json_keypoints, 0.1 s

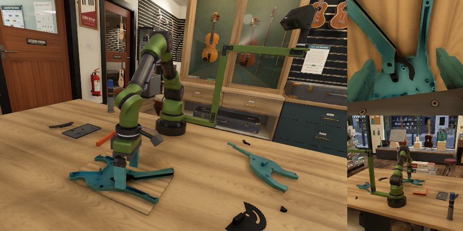R 476 54 47, 0 0 -100, 97 23 0, 92. Camera 854 318 388, -89 -32 -31, -37 93 9
{"arm": {"points": [475.9, 55.0, 166.9, 421.7, 41.5, 46.8, 530.9, 67.3, 47.0]}}

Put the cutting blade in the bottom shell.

{"arm": {"points": [474.9, 77.8, 190.9, 428.7, 63.5, 70.8, 521.9, 90.8, 71.0]}}
